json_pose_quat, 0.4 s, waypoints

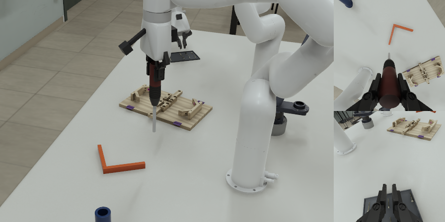R 445 -490 83, -40 71 -58, 91 39 -14, 11. L 355 334 336, 0 0 -100, 69 -72 0, 34. Camera 65 1464 896, 19 -84 -51, -97 -24 4
{"right": {"position": [0.445, -0.490, 0.083], "rotation": [0.416, -0.514, -0.724, -0.196], "gripper": 0.011}, "left": {"position": [0.355, 0.334, 0.336], "rotation": [0.002, 0.928, 0.372, 0.000], "gripper": 0.034}}

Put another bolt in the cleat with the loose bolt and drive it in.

{"right": {"position": [0.444, -0.518, 0.058], "rotation": [0.411, -0.451, -0.753, -0.245]}, "left": {"position": [0.356, 0.333, 0.337], "gripper": 0.000}}
